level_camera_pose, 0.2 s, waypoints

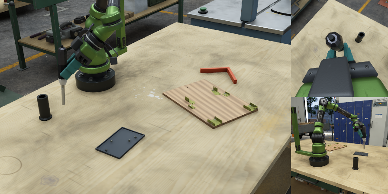R -263 513 1105, -70 69 -16, -21 2 98, 28. Camera 1503, -1 48 88, 100 2 0
R434628526430569484479502598028

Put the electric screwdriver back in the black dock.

R423628533430571497498502600000
